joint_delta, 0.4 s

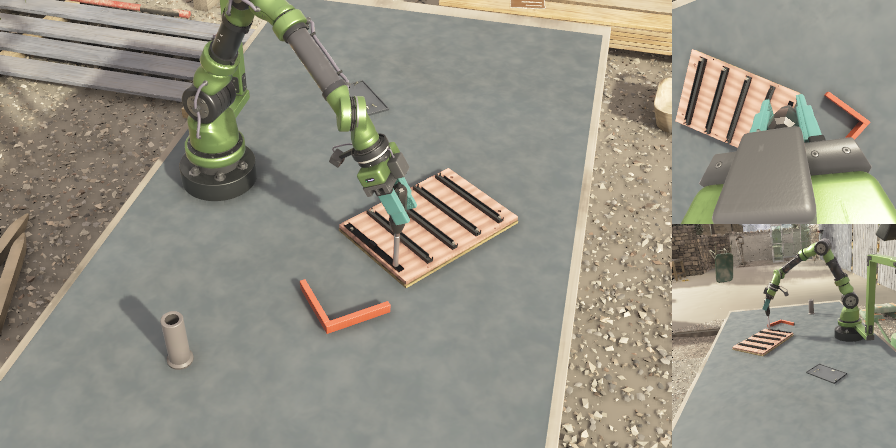R joints 10 21 -21 102 22 42 -57, 470 -191 169, 47 -3 -88, -7 -100 -1, 34. Camera 716 -1380 1203, -23 71 -66, 96 29 -2

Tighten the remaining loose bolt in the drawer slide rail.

R505505506508515484492466
